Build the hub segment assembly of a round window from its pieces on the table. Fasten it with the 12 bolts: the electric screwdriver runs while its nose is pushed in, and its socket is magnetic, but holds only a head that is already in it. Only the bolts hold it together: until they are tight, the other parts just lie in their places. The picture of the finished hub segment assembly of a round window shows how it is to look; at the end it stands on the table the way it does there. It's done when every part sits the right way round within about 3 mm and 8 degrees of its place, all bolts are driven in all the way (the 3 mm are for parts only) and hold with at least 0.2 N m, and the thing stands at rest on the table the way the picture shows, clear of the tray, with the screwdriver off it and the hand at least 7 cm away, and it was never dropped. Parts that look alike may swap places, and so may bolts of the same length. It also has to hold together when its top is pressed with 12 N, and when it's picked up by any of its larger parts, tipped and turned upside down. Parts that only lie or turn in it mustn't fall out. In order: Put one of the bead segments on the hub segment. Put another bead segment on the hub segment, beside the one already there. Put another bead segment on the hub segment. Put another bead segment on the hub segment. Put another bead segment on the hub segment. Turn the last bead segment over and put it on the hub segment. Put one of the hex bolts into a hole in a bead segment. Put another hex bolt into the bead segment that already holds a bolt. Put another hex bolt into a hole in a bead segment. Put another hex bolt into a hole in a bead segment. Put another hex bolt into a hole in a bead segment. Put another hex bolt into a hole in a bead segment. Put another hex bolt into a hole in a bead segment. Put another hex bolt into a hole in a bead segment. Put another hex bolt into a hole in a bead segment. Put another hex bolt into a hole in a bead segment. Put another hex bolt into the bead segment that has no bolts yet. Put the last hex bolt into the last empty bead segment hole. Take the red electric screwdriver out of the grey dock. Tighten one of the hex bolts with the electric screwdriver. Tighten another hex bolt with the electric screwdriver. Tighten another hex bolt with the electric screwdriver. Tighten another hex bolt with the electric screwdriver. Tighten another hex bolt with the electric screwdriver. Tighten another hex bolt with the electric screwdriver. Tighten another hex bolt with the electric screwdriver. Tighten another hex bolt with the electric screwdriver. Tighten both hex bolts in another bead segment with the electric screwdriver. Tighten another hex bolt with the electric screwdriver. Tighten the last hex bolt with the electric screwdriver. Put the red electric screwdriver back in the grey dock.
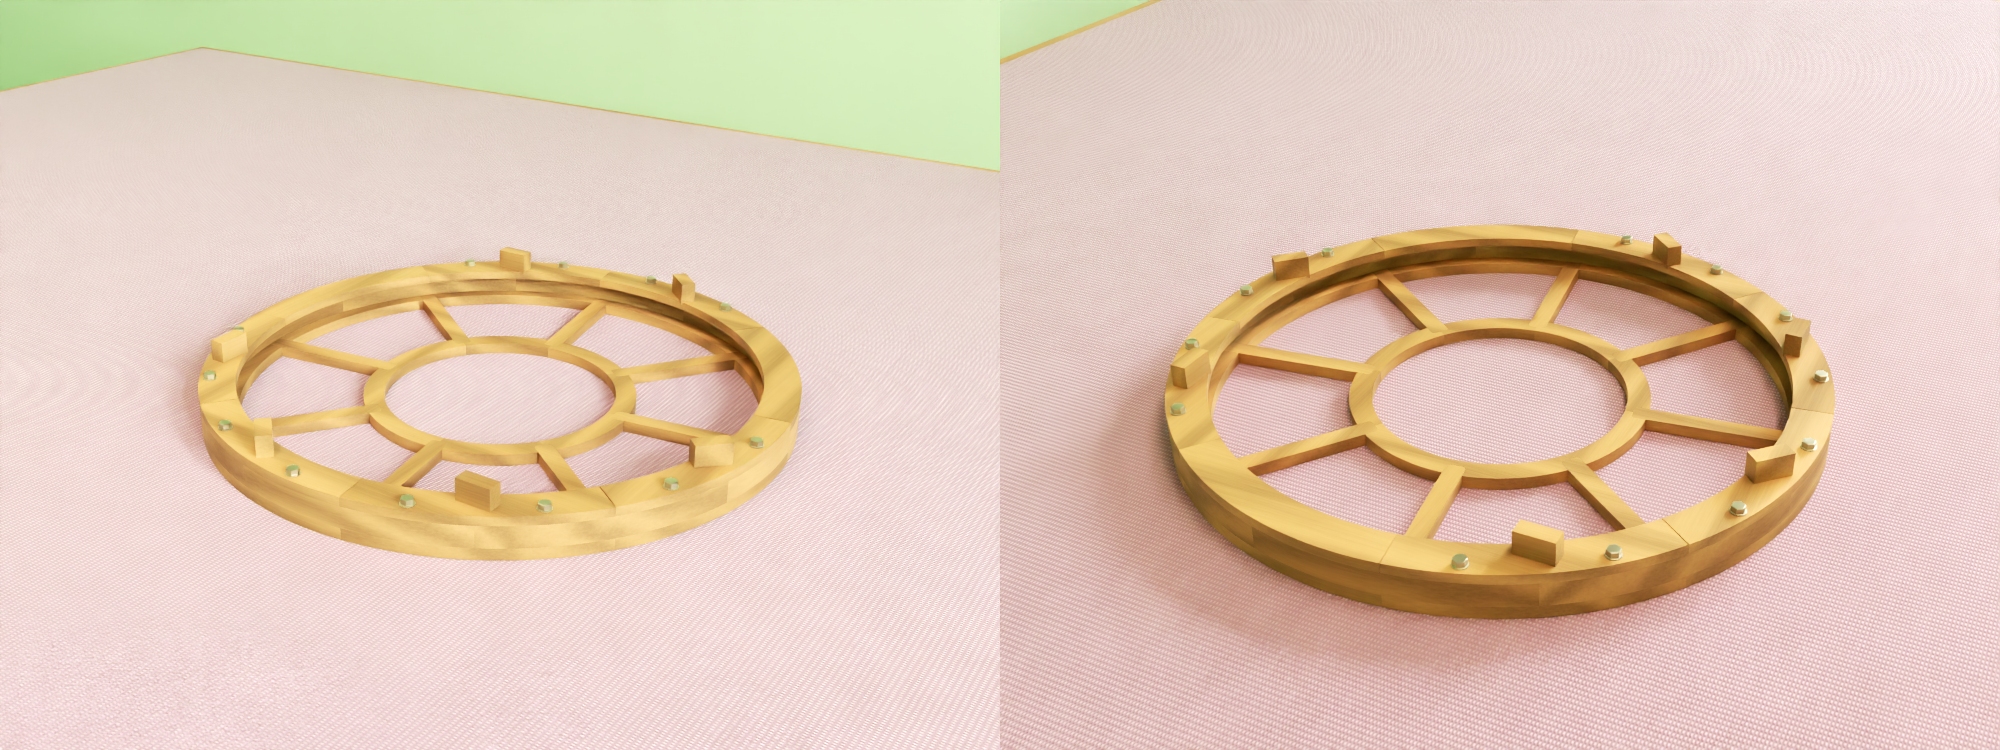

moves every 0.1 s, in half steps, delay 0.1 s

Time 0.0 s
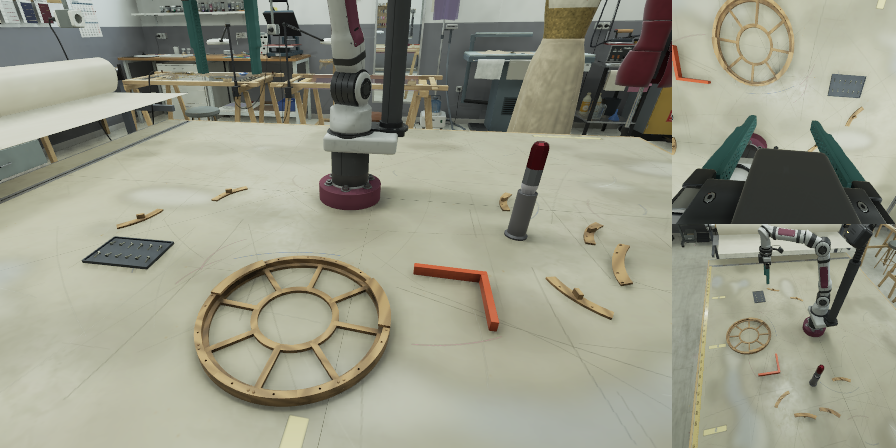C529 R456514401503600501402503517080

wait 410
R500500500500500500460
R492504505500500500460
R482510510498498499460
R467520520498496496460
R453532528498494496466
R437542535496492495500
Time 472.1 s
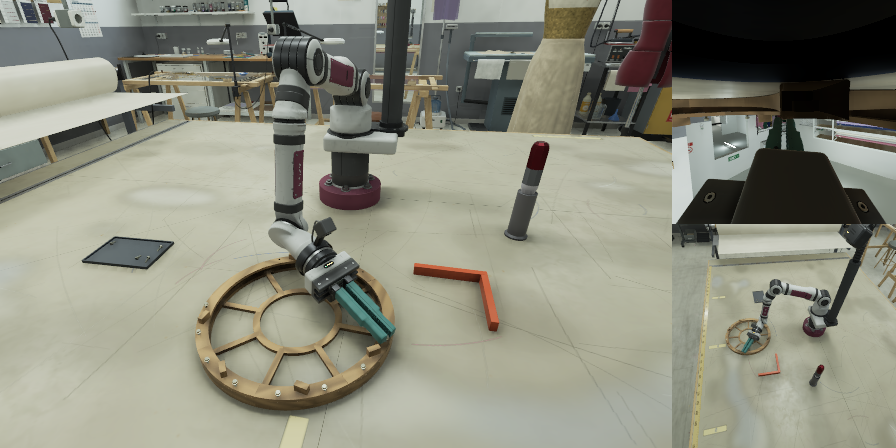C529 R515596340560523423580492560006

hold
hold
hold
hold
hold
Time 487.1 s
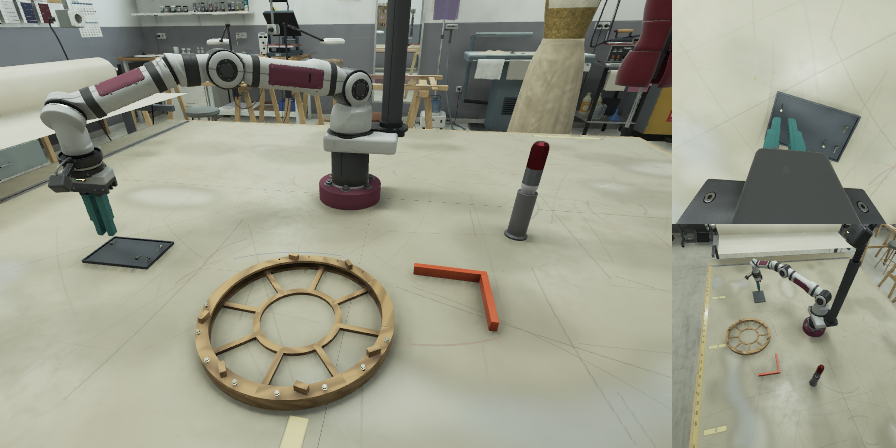C529 R376593413488599507599512504010

hold
hold
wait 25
R500502500
R500506500
R498510499
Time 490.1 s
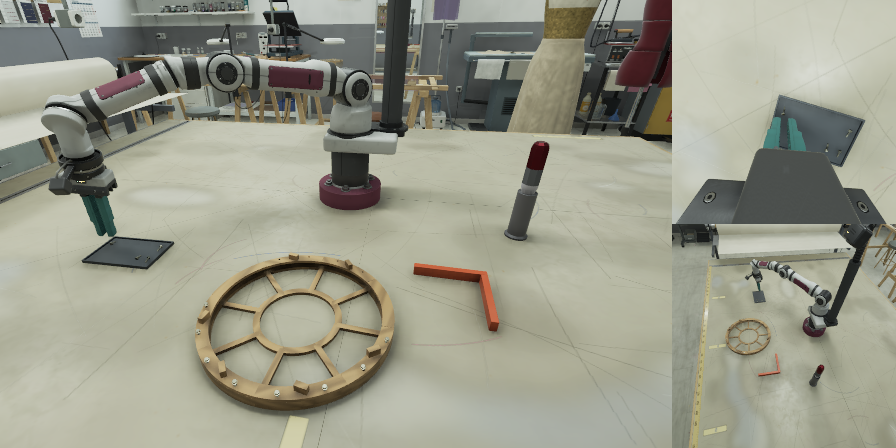C529 R375594414487599508599513503010

R497516501
R499522502
R497526501
R500526500
R499520502
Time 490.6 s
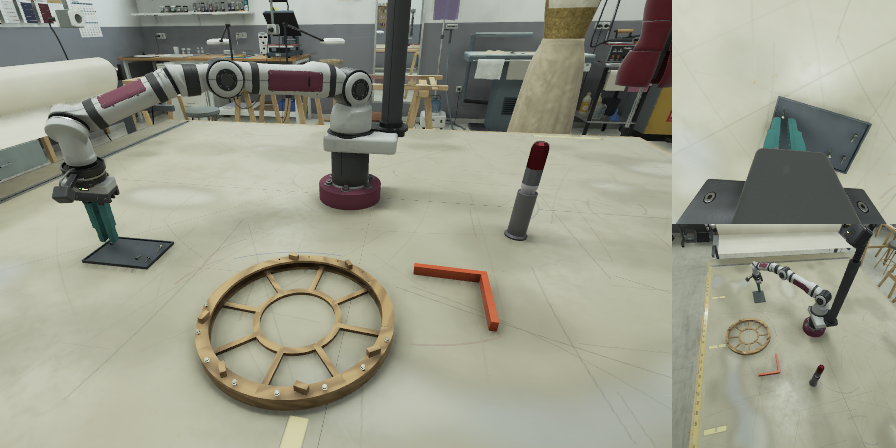C529 R374599414487599508599513503010

R499512502
R497506501500502500500
R498504499
hold
hold
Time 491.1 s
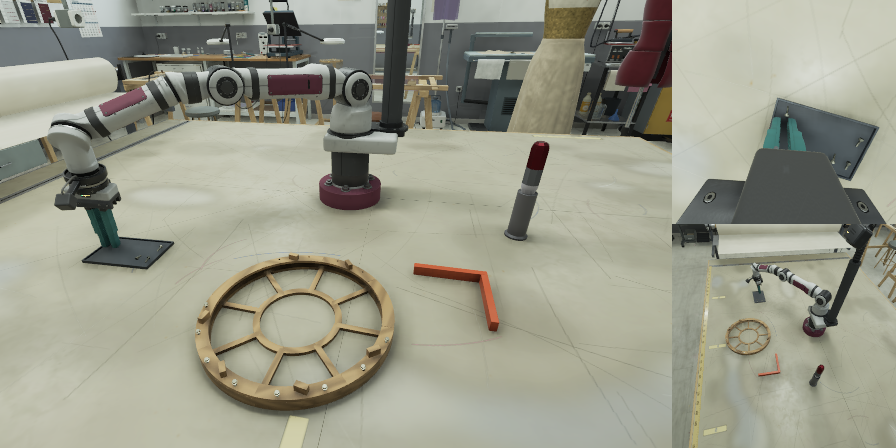C529 R374601414487599508599513503010

R498502499499500502490
hold
hold
hold
hold
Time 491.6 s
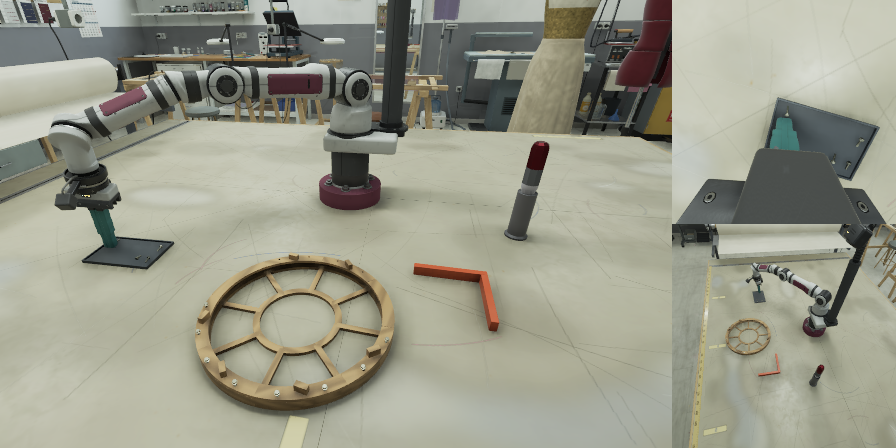C529 R374601414487599508599513503000

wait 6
R498502499500500500514
hold
hold
R500504500
hold
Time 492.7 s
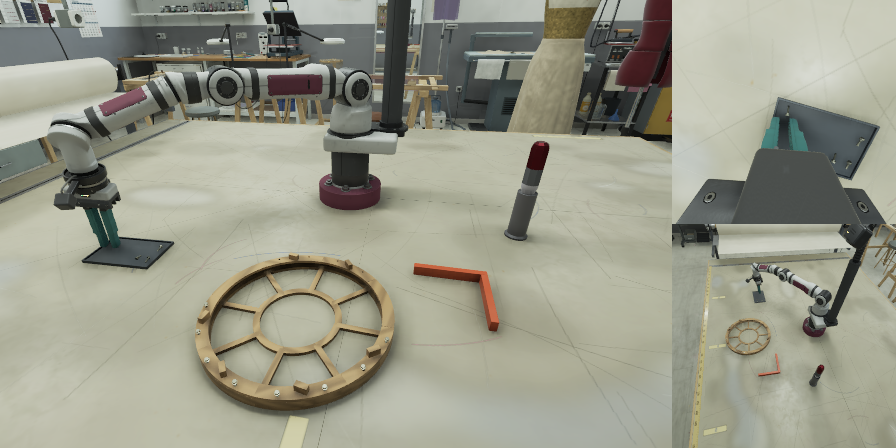C529 R374601414487599508599513503014

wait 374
R500498500
R499490502
R502476504498498499500
R509462508495498497500
R523452516490496494500
